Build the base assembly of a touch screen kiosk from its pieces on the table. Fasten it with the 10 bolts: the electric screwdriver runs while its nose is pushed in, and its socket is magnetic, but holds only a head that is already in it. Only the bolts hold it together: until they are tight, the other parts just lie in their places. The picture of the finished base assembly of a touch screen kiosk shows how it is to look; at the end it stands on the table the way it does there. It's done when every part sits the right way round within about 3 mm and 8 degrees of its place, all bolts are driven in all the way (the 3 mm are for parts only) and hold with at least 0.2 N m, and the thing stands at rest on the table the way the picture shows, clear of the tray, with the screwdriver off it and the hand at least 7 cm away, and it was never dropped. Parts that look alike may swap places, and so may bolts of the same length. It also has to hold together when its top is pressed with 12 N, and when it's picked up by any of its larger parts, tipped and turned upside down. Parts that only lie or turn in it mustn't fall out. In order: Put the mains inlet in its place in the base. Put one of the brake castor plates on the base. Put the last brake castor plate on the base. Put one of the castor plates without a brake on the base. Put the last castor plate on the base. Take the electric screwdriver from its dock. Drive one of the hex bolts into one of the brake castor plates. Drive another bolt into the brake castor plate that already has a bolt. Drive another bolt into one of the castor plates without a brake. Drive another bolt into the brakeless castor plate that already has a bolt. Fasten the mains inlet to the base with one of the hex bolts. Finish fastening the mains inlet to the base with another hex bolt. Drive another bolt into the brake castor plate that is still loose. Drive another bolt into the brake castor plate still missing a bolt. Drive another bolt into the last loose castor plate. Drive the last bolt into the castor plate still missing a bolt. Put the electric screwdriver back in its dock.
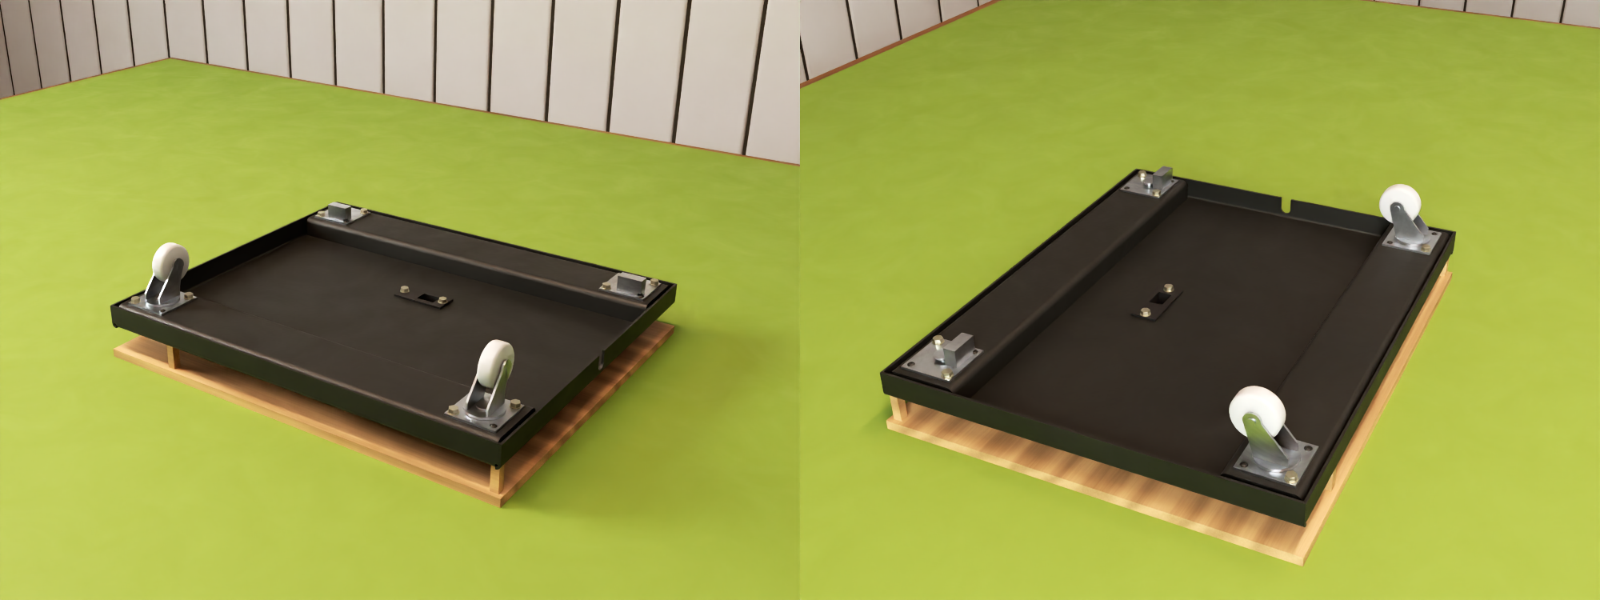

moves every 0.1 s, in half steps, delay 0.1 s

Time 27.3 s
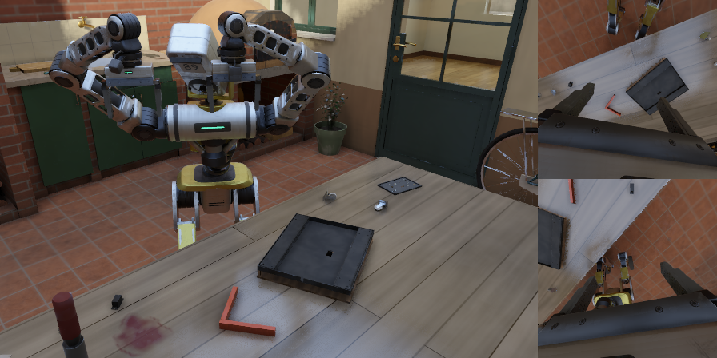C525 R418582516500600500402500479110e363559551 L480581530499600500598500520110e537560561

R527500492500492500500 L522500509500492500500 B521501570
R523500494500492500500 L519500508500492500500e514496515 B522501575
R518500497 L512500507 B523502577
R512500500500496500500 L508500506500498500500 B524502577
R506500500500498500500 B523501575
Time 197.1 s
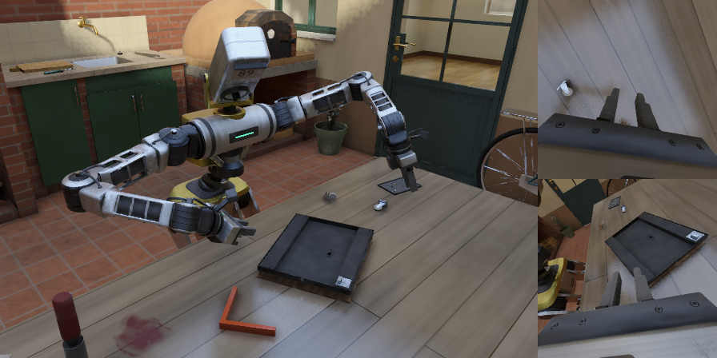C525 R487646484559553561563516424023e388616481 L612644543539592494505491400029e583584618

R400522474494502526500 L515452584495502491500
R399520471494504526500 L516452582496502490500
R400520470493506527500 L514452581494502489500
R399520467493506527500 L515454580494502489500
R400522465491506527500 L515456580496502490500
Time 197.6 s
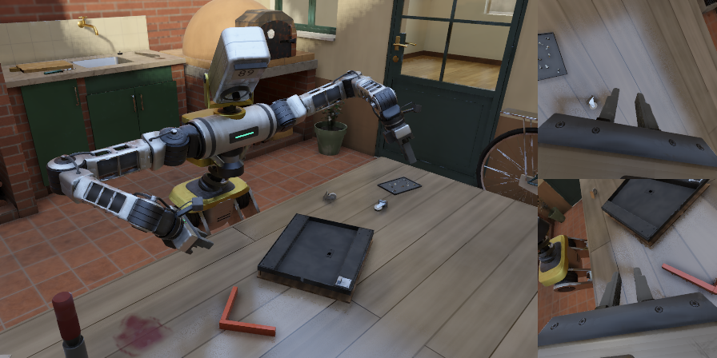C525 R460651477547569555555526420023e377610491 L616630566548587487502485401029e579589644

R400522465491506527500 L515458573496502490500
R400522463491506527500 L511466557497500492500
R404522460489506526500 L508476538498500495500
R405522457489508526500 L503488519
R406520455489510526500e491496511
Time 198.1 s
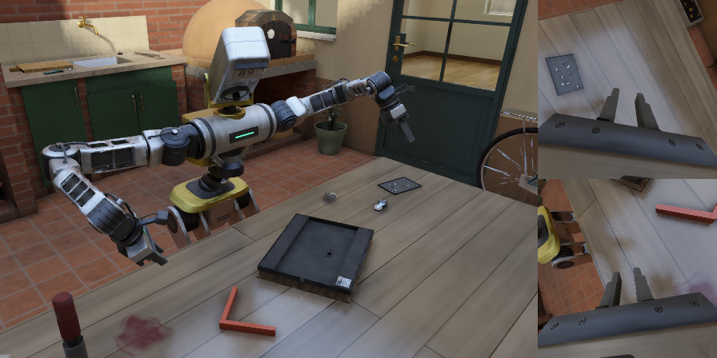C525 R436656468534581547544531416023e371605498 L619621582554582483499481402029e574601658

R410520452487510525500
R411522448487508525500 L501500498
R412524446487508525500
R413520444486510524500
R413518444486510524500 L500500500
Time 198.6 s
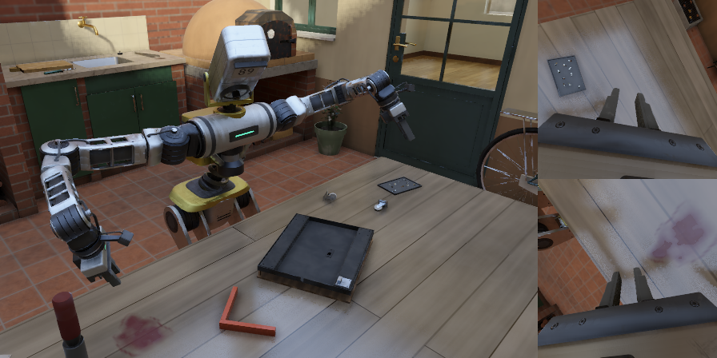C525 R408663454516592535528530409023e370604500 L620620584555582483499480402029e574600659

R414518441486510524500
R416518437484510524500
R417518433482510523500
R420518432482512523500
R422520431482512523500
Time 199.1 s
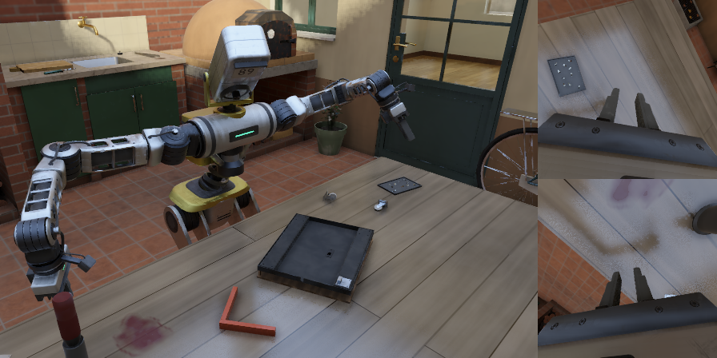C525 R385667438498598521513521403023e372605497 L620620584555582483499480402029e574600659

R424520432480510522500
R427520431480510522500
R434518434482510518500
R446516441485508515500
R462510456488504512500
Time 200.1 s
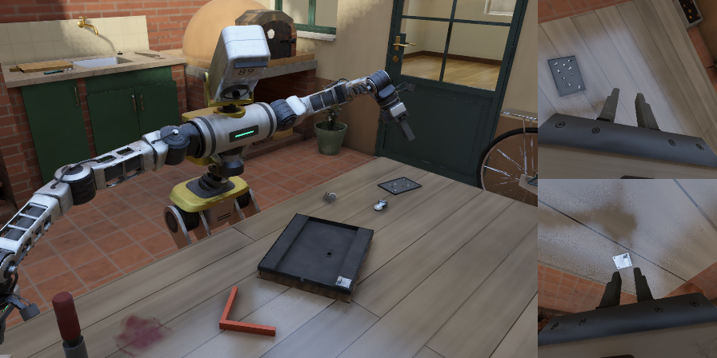C525 R358674413474597501496500400023e384614484 L620620584555582483499480402029e574600659

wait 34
R500502500
R501512498500498500500
R501522498500496500500
R501532498500494500500
R501536498500494500500
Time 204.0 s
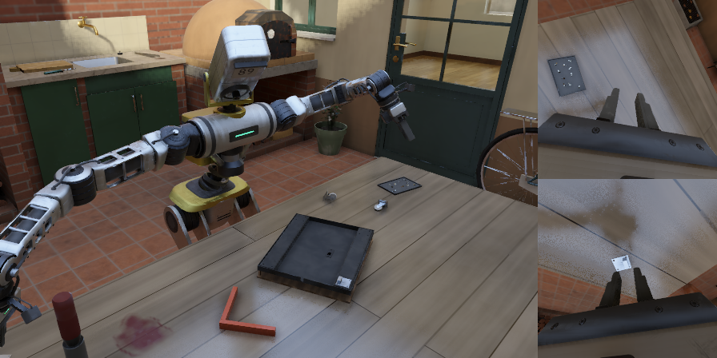C525 R359675413474597500498500400023e384614484 L620620584555582483499480402029e574600659

R500532500
R500524500
R500516500
R500512500500500500477
hold
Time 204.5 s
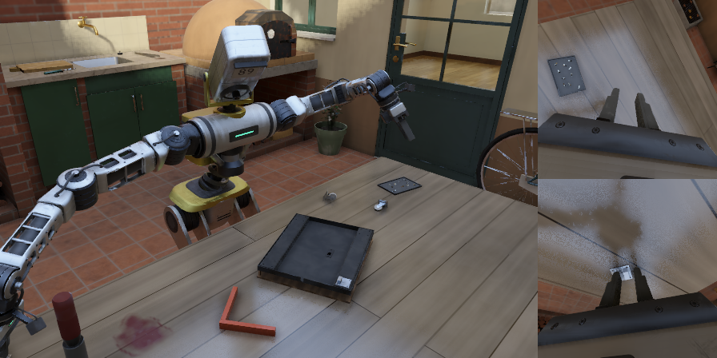C525 R359684413474597500501500400023e385617483 L620620584555582483499480402029e574600659

hold
hold
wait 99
R500496500
R500484500
R509468510503492499500
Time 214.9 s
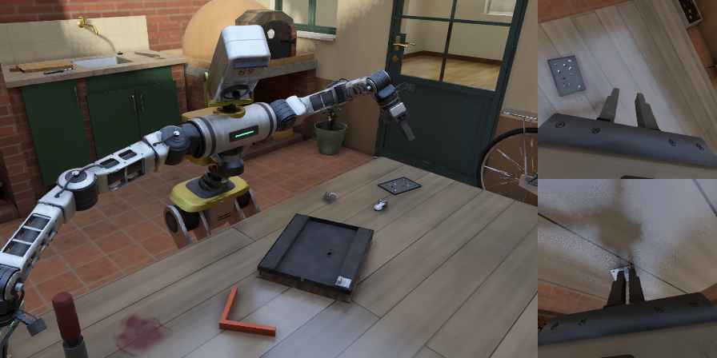C525 R359684413474597500501500400007e385617483 L620620584555582483499480402029e574600659

R526460526507480499500
R546464545510468498500
R564476561515456495500e451460551
R573486569518448494500
R578488569518446492500
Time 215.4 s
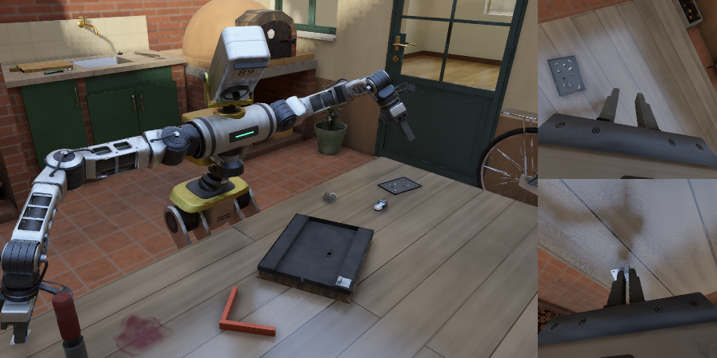C525 R370676424476597501528508404007e375608492 L620620584555582483499481402029e574601658

R578488567518446492500
R580490563516446492500e483486525
R583490562516446493500
R583488562514446493500
R582490564515446491500
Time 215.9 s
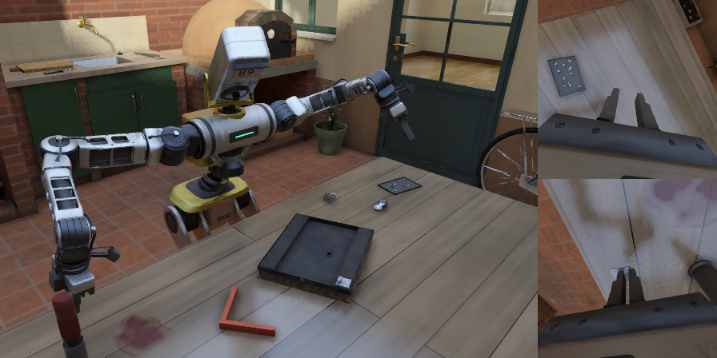C525 R391672441480598504572517432007e369602501 L620620584555582483499481402029e574601658

R582492564515446491500
R585490561515446491500
R588488558515446491500
R589488556513446490500
R590490554513446490500
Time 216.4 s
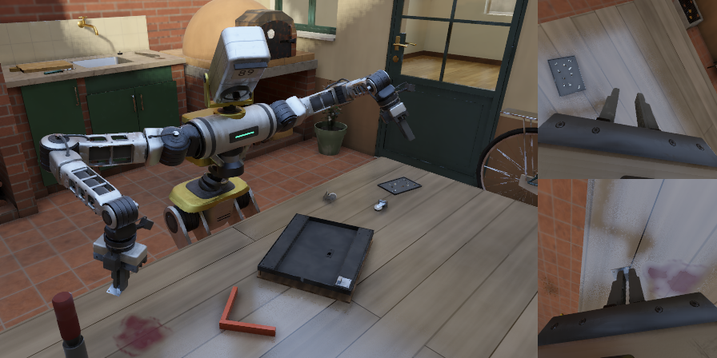C525 R414669458485599507596516478007e369601502 L620620584555582483499481402029e574601658

R589490552510446491500
R592494551510446491500
R592496551511446489500
R588494549511446489500
R588494549509448489500
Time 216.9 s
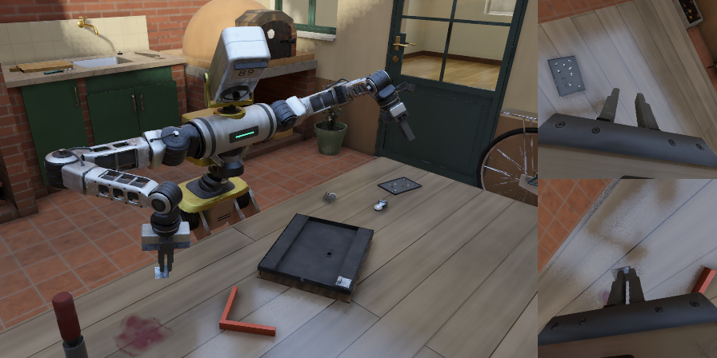C525 R438667472489599510595508530007e375607492 L620620584555582483499481402029e574601658

R592494549507448488500
R594496550507448488500e570536447
R591496546507448488500
R591498542507448488500
R594498541507448488500
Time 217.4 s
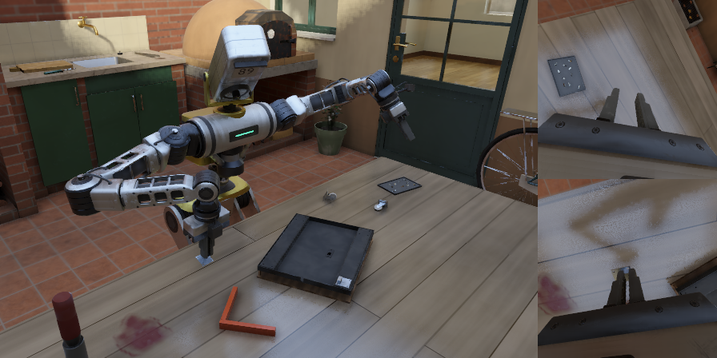C525 R463666485494599513569495572007e392618478 L620620584555582483499480402029e574600659

R596496540505448487500e598528462
R596498540505448487500
R596498540505450487500
R598498540505450487500
R599500539503450486500
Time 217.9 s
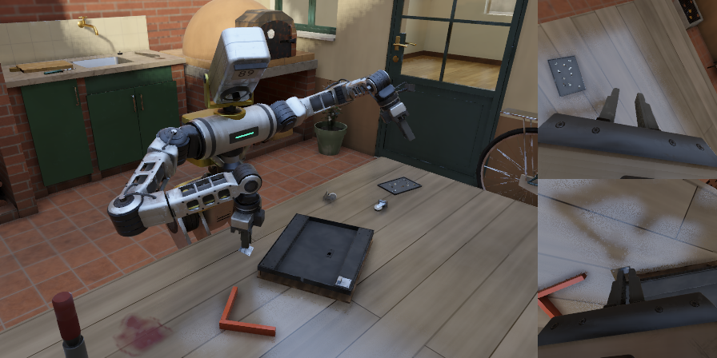C525 R486665495497599516531486594007e419626469 L620620584555582483499481402029e574601658

R600504537502450486500
R598506536502450484500
R598504534502450484500
R600502535502450486500
R600504535502452486500
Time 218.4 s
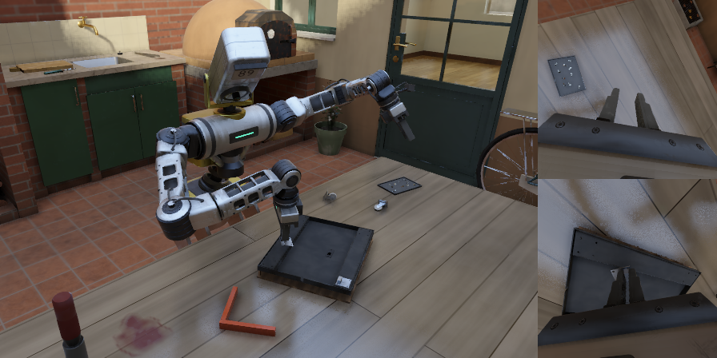C525 R516666506502598519477482596007e447630471 L620620584555582483499481402029e574601658

R597504532501452483500
R595502526501452483500
R596502524500452485500
R599504523500454485500
R599504523501454483500
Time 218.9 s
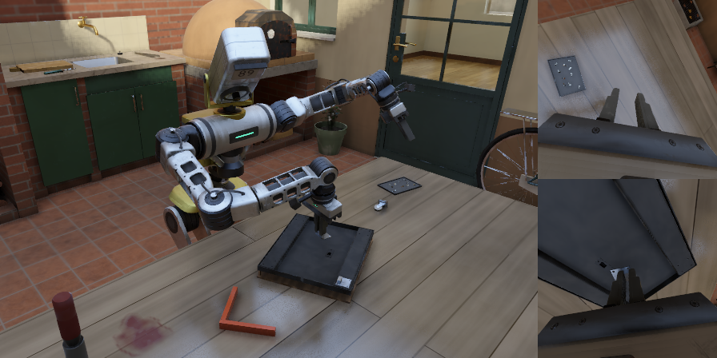C525 R542667514506598521435487575007e470628480 L620620584555582483499481402029e574601658

R593506521498456484500
R586506518498462484500
R576506516499468487500
R560504512498474488500
R544502508499480493500
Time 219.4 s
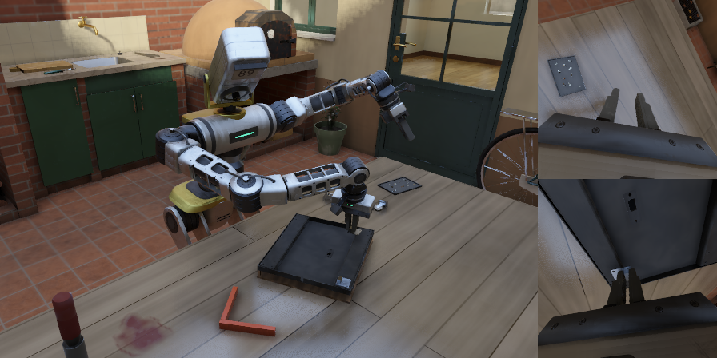C525 R563668520509597524413496549007e488624495 L620620584555582483499481402029e574601658

R525502502500488496500
R511502500
hold
hold
hold
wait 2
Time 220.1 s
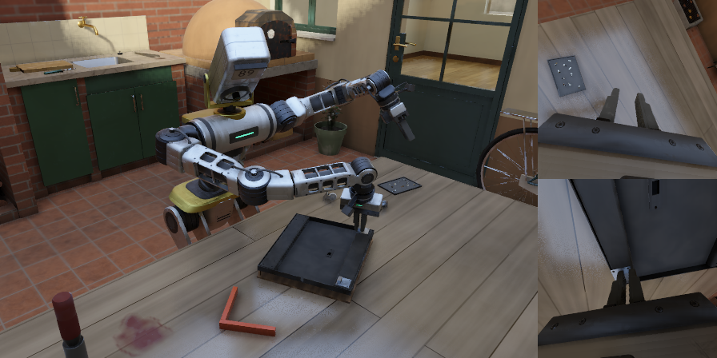C525 R570669521511597524408500540007e493623500 L620620584555582483499481402029e574601658

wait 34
R503504508
R508510516
R513516527
R515520532
R512518524
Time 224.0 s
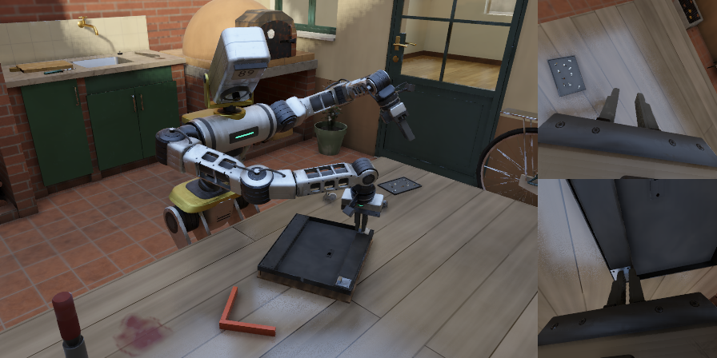C525 R571671525510597524408500540007e494623503 L620620584555582483499481402029e574601658

R506510511
R502504501
hold
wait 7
R500502500
hold
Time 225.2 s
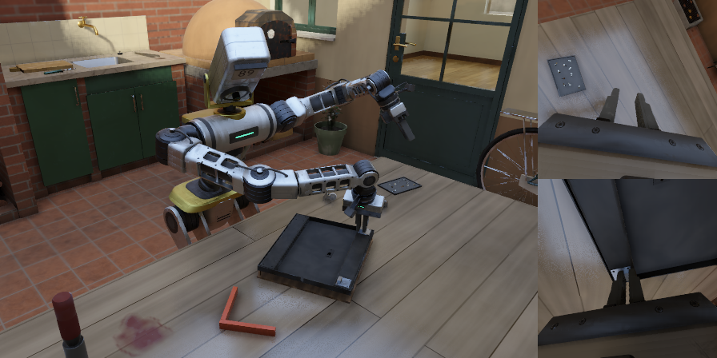C525 R573673527511597524408500540007e496624506 L620620584555582483499480402029e574601658

R500504500
R500504500
R500504500
R499504502
hold
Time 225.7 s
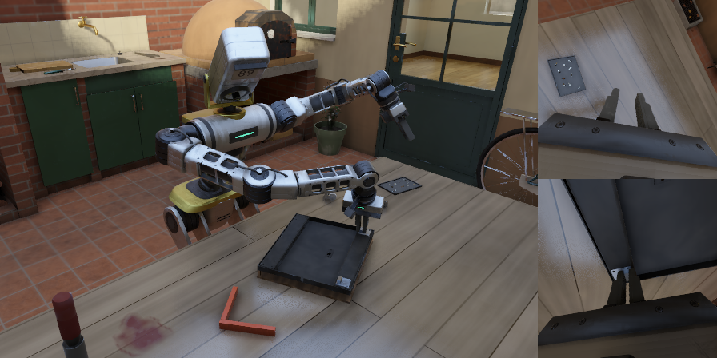C525 R573674527511597524408500540007e496624506 L620620584555582483499480402029e574601658

R500506500
R500506500
hold
R500506500
R501500498
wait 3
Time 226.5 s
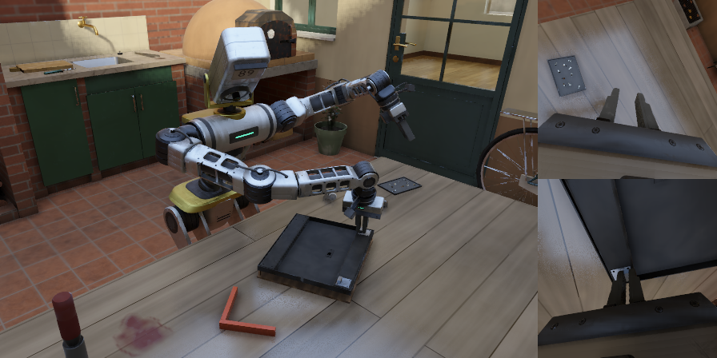C525 R573674528510596524408500540007e496624506 L620620584555582483499480402029e574601658

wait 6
R501502498
R499504497
R498506499
R496506498
hold
R496506500
hold
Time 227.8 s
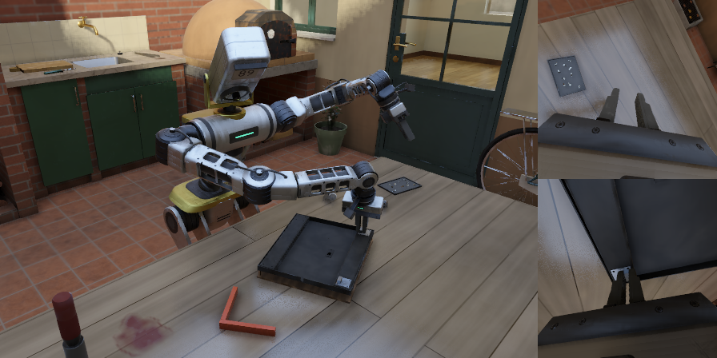C525 R573674528511596524408501540007e495625506 L620620584555582483499480402029e574601658

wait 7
R496504498
R496504498499500502500
R498502499
R500502500500500500500
hold
R501502498500500500515
R501502498500500500511
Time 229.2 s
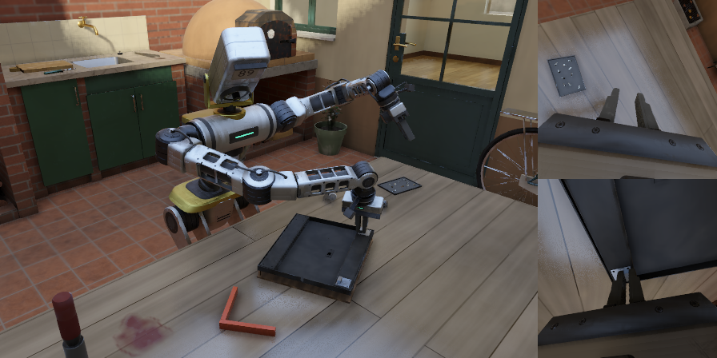C525 R573674528512596524408501540007e495625505 L620620584555582483499480402029e574601658

hold
R499492502
R498484499
R499466497
R498450495
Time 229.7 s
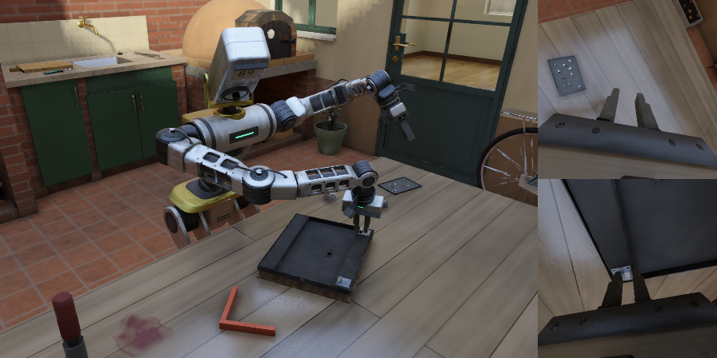C525 R573673527512596524408501540018e495624505 L620620584555582483499480402029e574601658

R496444494
R495450496
R496470498
R500488500
hold
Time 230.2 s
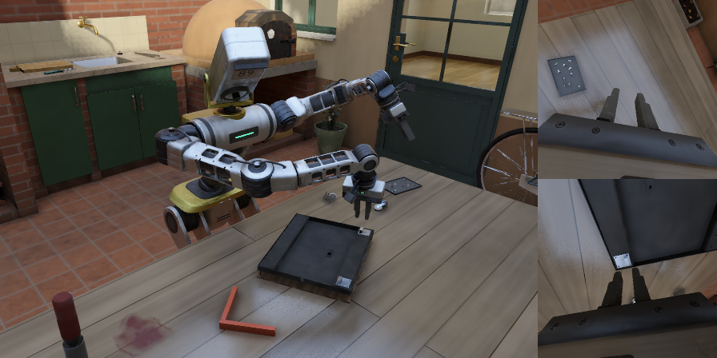C525 R572661526512596524408501540018e495618503 L620620584555582483499480402029e574601658

hold
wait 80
E502501
E516509
E534520
E543526
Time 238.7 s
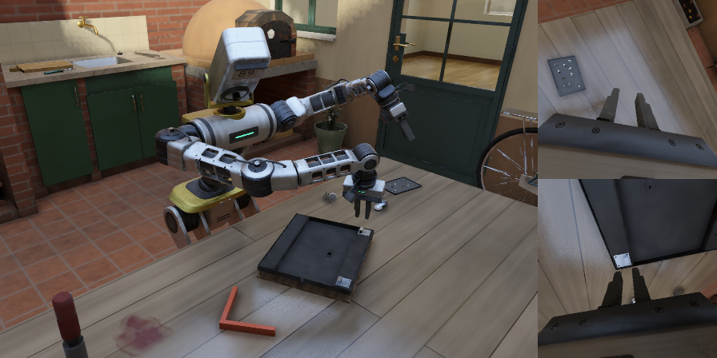C525 R572661526512596524408501540018e495618503 L620620584555582483499480402029e574601658

E534521
hold
hold
hold
hold
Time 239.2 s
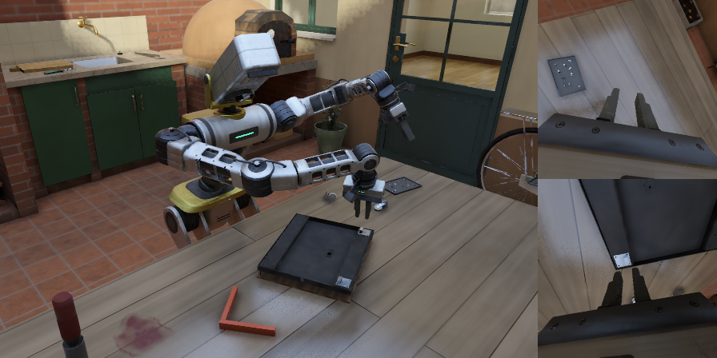C525 R572661526512596524408501540018e495618503 L620620584555582483499480402029e574601658

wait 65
L500502500500500500508
L496514500497494505500
L491532499494484513509
L487558501491472522500
L482578503486462529500
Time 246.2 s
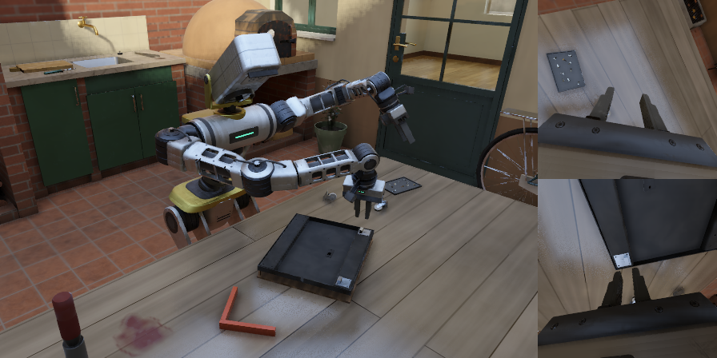C525 R572661526512596524408501540018e495618503 L619623584552584484505478402046e574601658

L476590504486456534500
L475594503487452535500
L474596500490450534500
L474596500493450533505
L476592501496450533500
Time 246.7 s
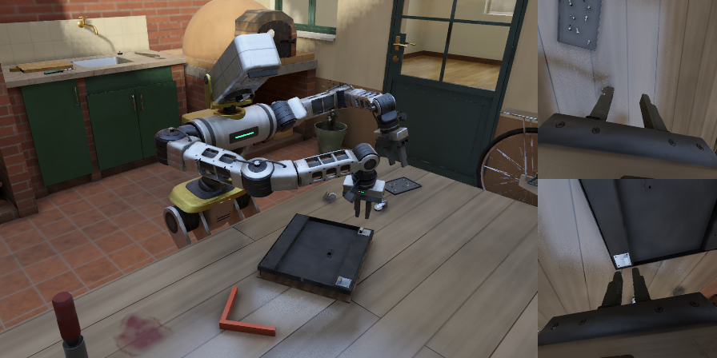C525 R572661526512596524408501540018e495618503 L613644584532594490546475415046e575604657

L477590502500450531500
L477582502502454527497
L477570502502460523500e511512483
L483552501501470517500
L490536501501478513500
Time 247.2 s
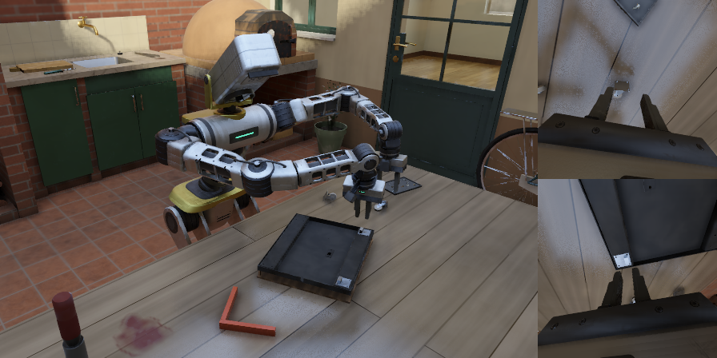C525 R572661526512596524408501540018e495618503 L606670585506600499585495448048e578605652

L494518501500488507500
L497508501501496503500
hold
hold
hold
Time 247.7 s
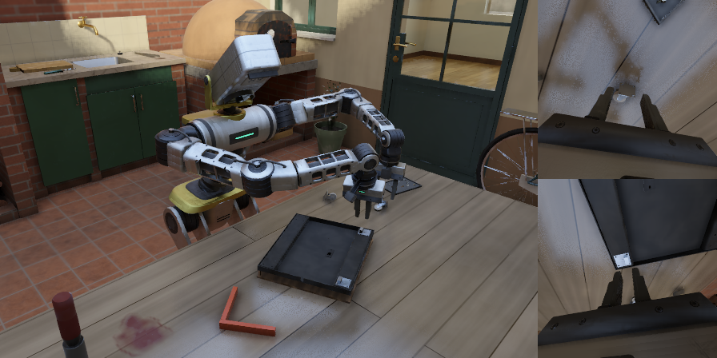C525 R572661526512596524408501540018e495618503 L605675585499600500590501457048e579606651

hold
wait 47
L502510501
L501522503500502500500
L499532502500504500500
L499534502
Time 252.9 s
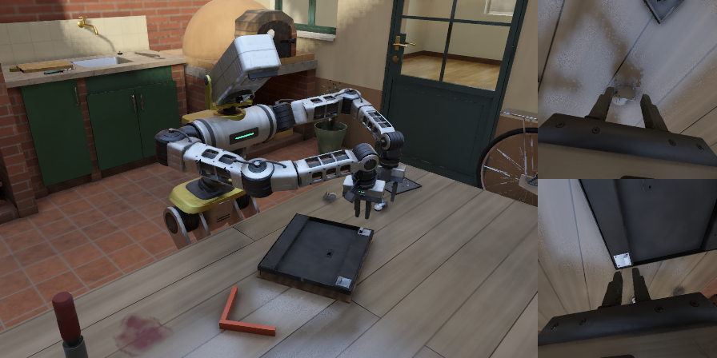C525 R572661526512596524408501540018e495618503 L605677585499600500590500457048e579607650

L500528500
L500520500
L500514500
L500510500500500500460
L500506500500502500460
